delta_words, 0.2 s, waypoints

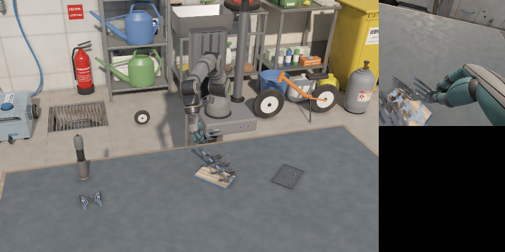R 63 881 1353, 41 90 13, -34 28 -90, 0, tips 13 35 105, 18 44 105, 4 45 105. Base. Camera 1843, 1 52 86, 100 -1 0

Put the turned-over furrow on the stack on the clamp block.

R left 1 down 57 away 1t501509496i498494498m500497498 B500499500
